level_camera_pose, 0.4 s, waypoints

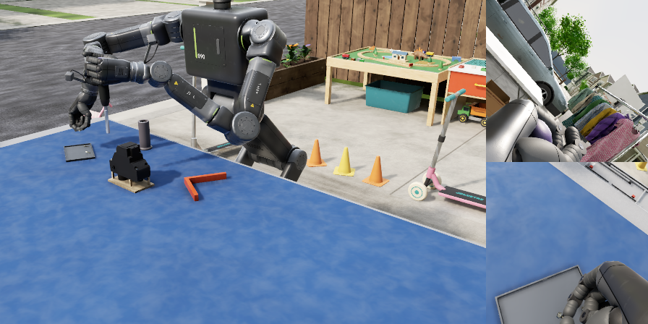R -559 586 1722, 20 89 -41, -82 38 43, 0, tips 18 41 106, 19 54 107, 7 44 69, -10 41 62, -22 40 55. L -467 299 1528, -93 -11 34, 33 13 94, 0, tips 35 -63 103, 20 -36 69, 5 -35 69, -9 -31 64, -22 -32 59. Base. Camera 1423, 0 38 93, 100 0 0
R360647680520589459418538543000t500500500i500500500m500500500r500500500l500500500 L383575632407489534533513594000t500500500i500500500m500500500r500500500l500500500 B500500500

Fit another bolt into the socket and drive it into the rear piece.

R362644679530580449415547525000t500501500i500499499l501500499 L382572637407490536534513593000t499498499i502490487m500490492r499490490l501491489
